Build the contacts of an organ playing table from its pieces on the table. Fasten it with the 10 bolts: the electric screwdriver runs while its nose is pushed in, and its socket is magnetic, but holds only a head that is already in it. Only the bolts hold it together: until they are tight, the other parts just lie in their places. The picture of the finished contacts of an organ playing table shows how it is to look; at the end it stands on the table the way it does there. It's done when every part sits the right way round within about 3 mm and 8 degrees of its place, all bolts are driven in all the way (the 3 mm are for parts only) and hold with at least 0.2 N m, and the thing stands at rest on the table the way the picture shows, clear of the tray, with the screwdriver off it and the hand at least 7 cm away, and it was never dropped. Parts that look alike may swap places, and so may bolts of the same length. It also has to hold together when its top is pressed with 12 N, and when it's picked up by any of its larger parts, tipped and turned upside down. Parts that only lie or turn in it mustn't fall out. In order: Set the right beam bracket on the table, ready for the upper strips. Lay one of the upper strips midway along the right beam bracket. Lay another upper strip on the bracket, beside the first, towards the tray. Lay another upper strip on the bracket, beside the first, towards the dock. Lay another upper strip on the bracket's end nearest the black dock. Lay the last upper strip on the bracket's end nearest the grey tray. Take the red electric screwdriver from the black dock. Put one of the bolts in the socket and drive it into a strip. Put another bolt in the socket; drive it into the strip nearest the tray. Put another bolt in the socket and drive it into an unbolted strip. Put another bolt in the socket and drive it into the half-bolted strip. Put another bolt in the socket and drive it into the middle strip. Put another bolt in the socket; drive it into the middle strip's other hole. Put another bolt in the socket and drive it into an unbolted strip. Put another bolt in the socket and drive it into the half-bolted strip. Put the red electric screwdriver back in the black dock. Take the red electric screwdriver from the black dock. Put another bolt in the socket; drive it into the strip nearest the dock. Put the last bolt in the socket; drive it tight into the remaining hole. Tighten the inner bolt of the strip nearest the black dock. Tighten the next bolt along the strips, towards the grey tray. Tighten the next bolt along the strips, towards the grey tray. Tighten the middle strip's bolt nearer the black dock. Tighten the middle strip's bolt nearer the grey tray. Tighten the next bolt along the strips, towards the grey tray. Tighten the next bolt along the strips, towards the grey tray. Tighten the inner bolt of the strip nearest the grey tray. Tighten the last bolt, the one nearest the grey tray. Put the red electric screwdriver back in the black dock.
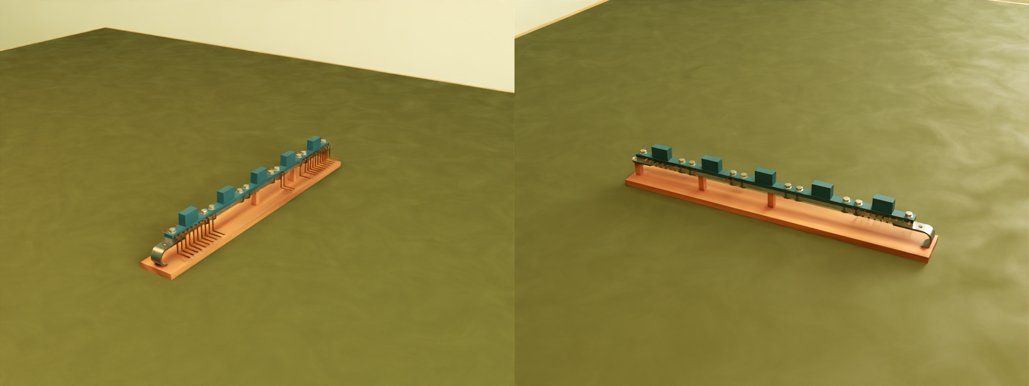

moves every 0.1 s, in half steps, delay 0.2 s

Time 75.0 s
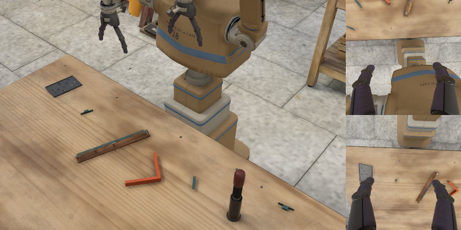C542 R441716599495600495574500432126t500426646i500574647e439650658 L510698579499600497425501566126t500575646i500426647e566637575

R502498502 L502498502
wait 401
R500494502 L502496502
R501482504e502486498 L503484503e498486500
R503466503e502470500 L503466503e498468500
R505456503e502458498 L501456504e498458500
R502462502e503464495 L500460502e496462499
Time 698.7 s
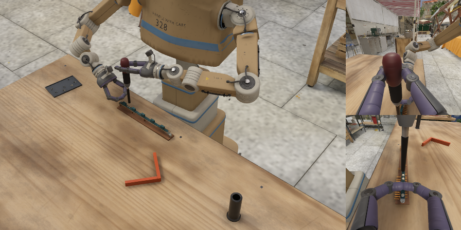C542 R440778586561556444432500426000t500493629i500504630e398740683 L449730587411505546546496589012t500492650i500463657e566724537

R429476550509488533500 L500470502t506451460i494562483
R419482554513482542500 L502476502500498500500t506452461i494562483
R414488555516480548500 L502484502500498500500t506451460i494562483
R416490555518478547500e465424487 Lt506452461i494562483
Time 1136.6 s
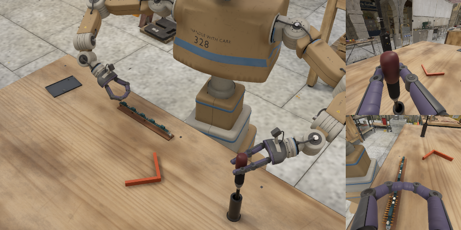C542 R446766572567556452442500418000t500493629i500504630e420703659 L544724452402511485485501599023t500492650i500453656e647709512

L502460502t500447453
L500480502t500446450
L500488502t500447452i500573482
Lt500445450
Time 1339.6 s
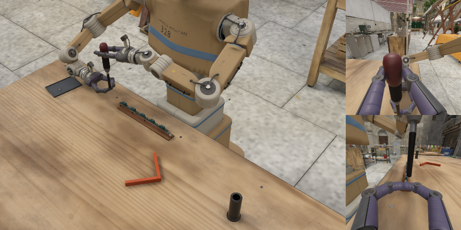C542 R426777600577512437436501423000t500494630i500505631e407744687 L427724606417509555555495583013t500492650i500463657e531727533

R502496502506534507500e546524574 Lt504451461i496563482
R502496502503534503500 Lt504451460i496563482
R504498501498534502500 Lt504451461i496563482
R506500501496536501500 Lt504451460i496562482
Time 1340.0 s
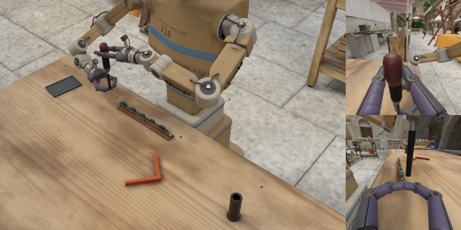C542 R426777601561521423422501438000t500494630i500505631e415750703 L427724606417509555555495583014t500493651i500463657e531727533

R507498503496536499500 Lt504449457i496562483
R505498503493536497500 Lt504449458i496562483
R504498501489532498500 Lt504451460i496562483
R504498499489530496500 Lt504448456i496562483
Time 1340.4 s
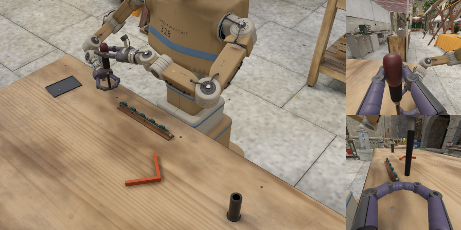C542 R426777602540520411409499459000t500494630i500505631e427755715 L427724606417509555555495583012t500493650i500464657e531727533

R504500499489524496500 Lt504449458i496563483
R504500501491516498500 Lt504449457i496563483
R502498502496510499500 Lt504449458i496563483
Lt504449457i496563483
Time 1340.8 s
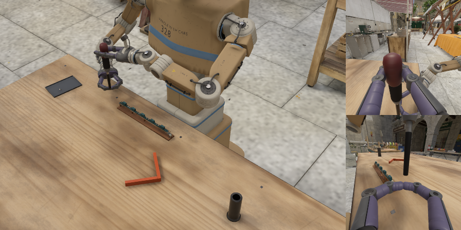C542 R425777603521513403402500479000t500494630i500505631e441759720 L427724606417509555555495583013t500493650i500463657e531727533

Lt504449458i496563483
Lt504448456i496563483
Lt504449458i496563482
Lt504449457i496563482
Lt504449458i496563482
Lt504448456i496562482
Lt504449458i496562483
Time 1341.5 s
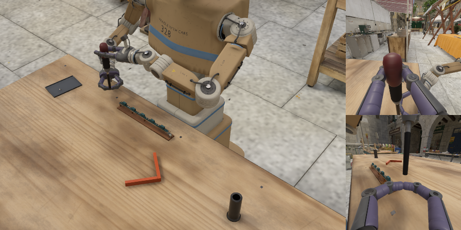C542 R425778603517511402401500483000t500494630i500505631e444760720 L427724606417509555555495583013t500492650i500463657e531727533

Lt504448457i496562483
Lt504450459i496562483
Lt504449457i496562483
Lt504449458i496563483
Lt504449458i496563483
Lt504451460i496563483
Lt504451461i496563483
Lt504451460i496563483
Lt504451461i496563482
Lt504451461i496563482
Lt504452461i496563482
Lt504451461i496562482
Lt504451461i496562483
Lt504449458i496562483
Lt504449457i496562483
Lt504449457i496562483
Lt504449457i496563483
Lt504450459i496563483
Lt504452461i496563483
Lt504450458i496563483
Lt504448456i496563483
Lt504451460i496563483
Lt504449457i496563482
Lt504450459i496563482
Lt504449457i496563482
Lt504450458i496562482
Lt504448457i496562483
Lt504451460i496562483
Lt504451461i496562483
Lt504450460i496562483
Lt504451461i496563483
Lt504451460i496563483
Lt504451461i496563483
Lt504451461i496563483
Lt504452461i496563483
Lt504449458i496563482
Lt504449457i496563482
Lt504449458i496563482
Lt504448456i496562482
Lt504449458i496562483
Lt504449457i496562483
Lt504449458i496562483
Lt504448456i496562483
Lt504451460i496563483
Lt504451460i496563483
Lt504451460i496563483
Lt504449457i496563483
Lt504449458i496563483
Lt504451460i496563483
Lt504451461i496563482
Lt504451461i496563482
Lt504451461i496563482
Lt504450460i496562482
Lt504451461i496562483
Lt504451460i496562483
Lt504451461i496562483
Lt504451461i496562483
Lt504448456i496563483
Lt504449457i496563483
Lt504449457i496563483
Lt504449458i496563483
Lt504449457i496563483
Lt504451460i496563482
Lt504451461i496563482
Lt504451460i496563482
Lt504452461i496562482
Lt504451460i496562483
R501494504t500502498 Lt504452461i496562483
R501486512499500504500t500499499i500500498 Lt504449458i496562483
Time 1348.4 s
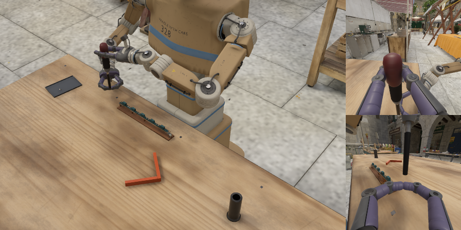C542 R425778603517511402401500483000t500494630i500505631e444760720 L427724606417509555555495583012t500492650i500464657e531727533

R494480522501500514500t500493500i500507500 Lt504451460i496562483
R485478528505498534500t500491501i500510501 L504494501t504448456i496563483
R475480526510494555500t500493501i500509501 Lt504449458i496563483
R469486519511490571500 Lt504448456i496563483
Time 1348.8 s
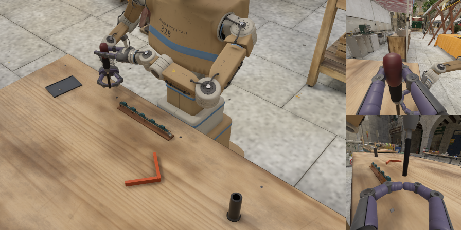C542 R424775607516513402402493483001t500490630i500508630e443759723 L427724606417509555555495583013t500493650i500463657e531727533

R468492513513486581500 Lt504449458i496563483
R465492509514482587500 Lt504449457i496563483
R465494509514478585500 Lt504449457i496563482
R467494509514472583500 Lt504449457i496563482
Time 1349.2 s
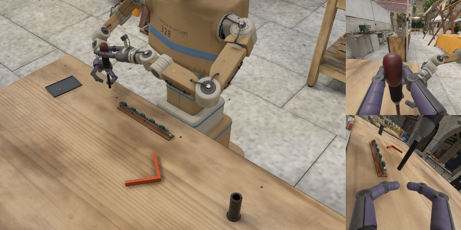C542 R417771610513529405420446473013t500485630i500514631e434750728 L427724606417509555555495583014t500493650i500463657e531727533

R467492509516468583500 Lt504450459i496563482
R467492507515466581500 Lt504451461i496562482
R467494509517462578500 Lt504449458i496562483
R467494509516458576500 Lt504448457i496562483
